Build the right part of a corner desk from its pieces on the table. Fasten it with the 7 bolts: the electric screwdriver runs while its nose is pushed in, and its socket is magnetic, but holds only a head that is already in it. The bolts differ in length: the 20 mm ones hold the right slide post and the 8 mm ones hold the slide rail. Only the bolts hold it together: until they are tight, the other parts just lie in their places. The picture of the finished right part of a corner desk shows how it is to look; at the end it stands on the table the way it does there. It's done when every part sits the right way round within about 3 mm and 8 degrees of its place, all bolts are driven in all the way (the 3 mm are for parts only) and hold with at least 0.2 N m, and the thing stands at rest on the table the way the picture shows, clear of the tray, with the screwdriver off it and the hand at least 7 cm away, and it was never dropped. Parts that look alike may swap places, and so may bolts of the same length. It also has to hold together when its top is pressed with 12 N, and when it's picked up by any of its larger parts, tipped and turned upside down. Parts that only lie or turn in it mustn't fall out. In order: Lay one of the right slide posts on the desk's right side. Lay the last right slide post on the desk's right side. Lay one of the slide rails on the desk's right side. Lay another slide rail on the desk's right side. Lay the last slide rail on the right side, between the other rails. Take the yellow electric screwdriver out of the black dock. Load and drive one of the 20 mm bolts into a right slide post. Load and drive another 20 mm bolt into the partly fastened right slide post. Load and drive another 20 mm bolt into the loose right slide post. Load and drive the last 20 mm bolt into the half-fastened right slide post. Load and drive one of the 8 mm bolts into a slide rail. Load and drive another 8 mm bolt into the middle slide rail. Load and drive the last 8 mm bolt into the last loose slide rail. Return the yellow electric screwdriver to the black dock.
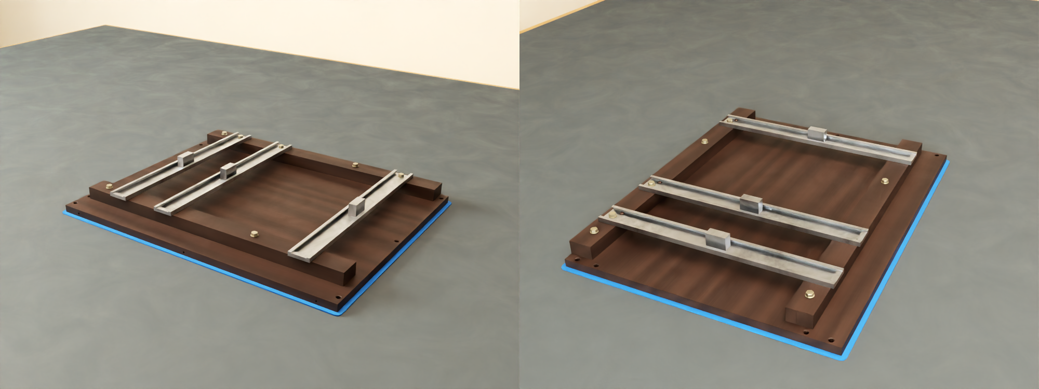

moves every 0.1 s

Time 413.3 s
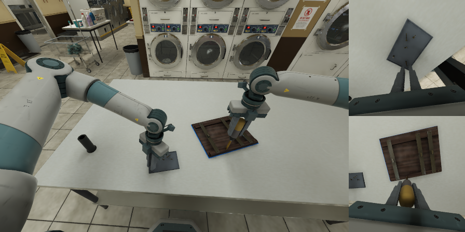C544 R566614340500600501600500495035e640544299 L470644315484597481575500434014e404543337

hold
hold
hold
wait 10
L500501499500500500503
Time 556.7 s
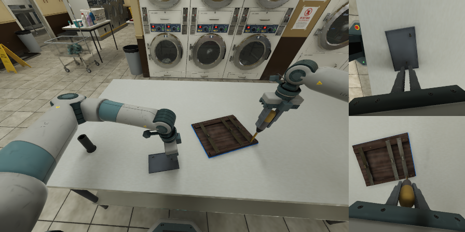C544 R603613352500600500600500494035e651547282 L498644328514599503484500599013e405572335

hold
hold
R499503499
hold
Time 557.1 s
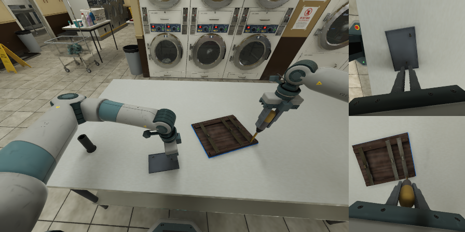C544 R603613352500600500600500494035e651547282 L498644328514599503484500599013e405572335

hold
hold
hold
R499503499
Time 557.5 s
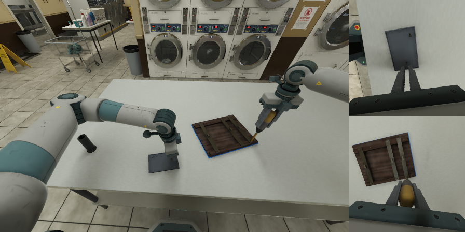C544 R603613352500600500600500494035e651547282 L498644328514599503484500599013e405572335

hold
hold
hold
hold
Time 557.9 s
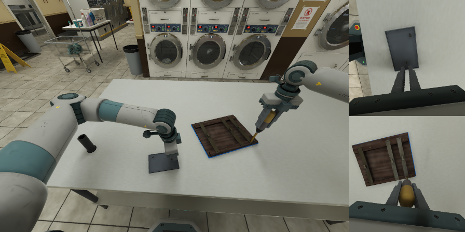C544 R603613352500600500600500494035e651547282 L498644328514599503484500599013e405572335

R499503499
hold
hold
hold
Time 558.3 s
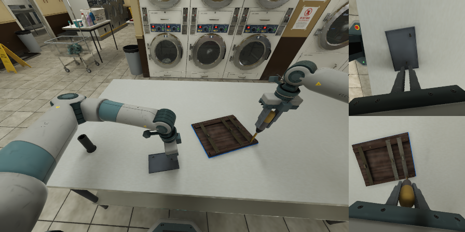C544 R603613352500600500600500495035e651547282 L498644328514599503484500599013e405572335

R499502499500500500500
R499503499
hold
hold
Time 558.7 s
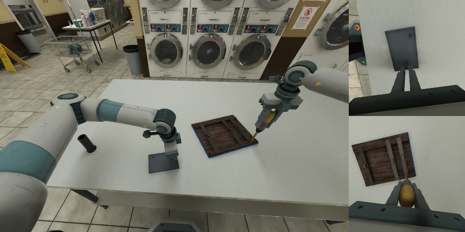C544 R603613352500600500600500495035e651547283 L498644328514599503484500599013e405572335

hold
hold
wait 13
L499500500500500500503
L499502500500501502500
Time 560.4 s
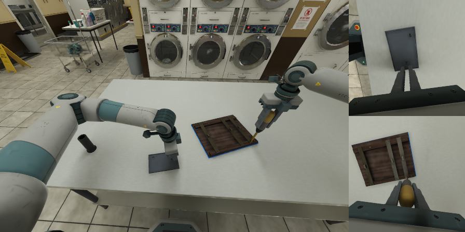C544 R603613352500600500600500495035e651547283 L498644328514599503484500599016e405572335

L499505500499501506493
L499509499499501509500
L499512499498501512500
L499512499499501510500
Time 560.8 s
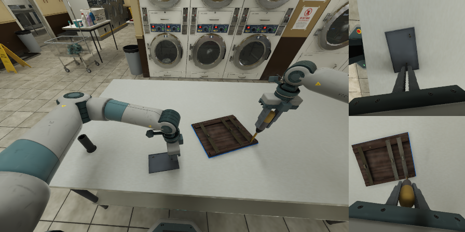C544 R603613352500600500600500495035e651547283 L498647328506600501485500599009e410572337

L499511500
L499508500
L499506500
hold
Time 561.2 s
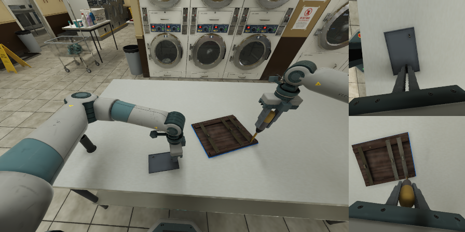C544 R603613352500600500600500495035e651547283 L497650328500600501486499599009e414573338

hold
hold
hold
hold
hold
L500500499500500500500
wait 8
L499500500500500500491
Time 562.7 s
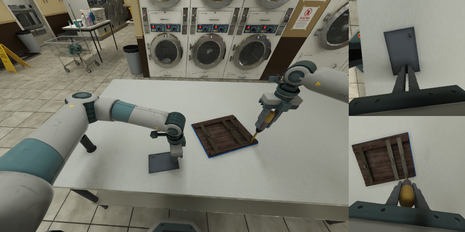C544 R603613352500600500600500495035e651547283 L497650328500600501486499599008e414573338

hold
hold
L499500500
hold
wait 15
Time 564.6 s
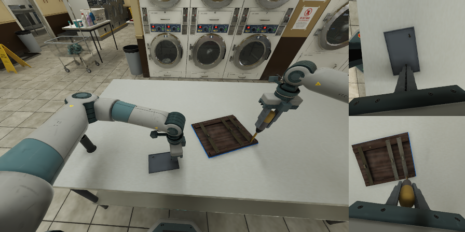C544 R603613352500600500600500495035e651547283 L497650328500600501486499599002e414573338

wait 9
L500497499
R499502499 L500493499
R499499499 L500486500500499499500
R499495499 L499480501499496498500
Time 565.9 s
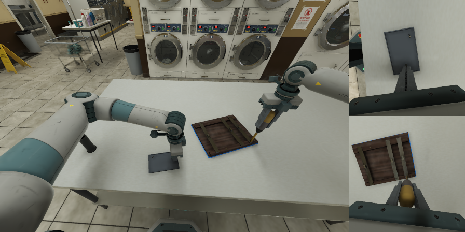C544 R603613352500600500600500495035e651547282 L498649328500600501486499599002e414572338

R497488499 L497477504498491496500
R494481499 L496479507497485493500
R485475501 L495484511496478490500
R473469503 L494489513494473488500
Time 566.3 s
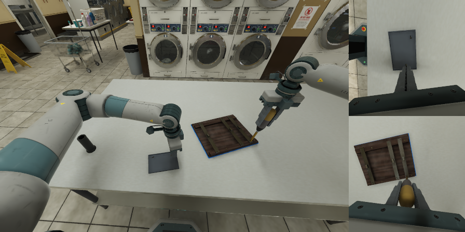C544 R601609352500600500600500495035e650545283 L497642330506600498472503596002e408570336

R459471505 L493491516493469487500
R446474508 L495491518491468486500
R437477510 L495491519490467486500
R432479510 L495492519488467486500
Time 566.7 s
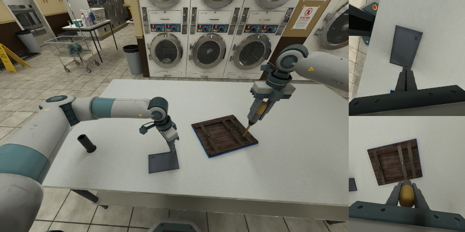C544 R587601354500600500600500495035e644542292 L495640335522597494443518580002e396573331

R431478511 L495493519487468487500
R431477512 L496493518486468487500
R432477513 L496493518485469487500e473511483
R432479513e451485542 L496493518483469488500
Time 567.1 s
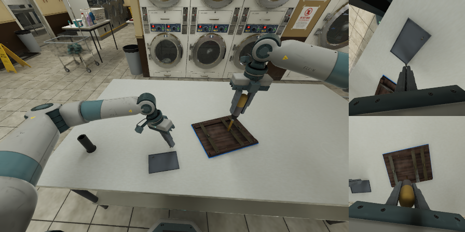C544 R565595358500600500600500495035e632538306 L494637341538592490423537552002e387577325

R432480513 L495492519482470488500
R431479511 L495491519481471488500
R430480510 L495491519480472488500
R430480510 L495492518478473489500
